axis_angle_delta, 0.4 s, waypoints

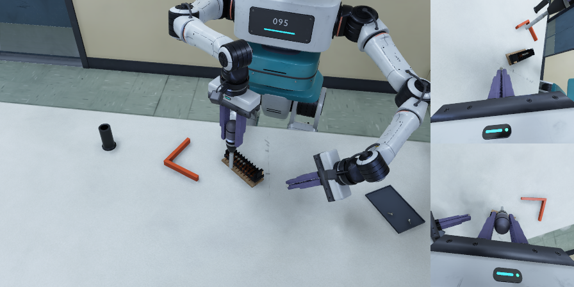R 557 -31 217, 0 0 -100, -36 -93 0, 35. L 536 151 67, -16 -69 -70, -58 -51 63, 3. Base. Camera 1307 172 961, -67 -23 -70, -32 95 0

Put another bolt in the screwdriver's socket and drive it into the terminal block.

right position: 0.0 0.0 0.1; gripper: 2.6
left position: 1.8 -7.1 0.2; rotation: -0.38 -0.63 -0.67 36.2; gripper: 0.0
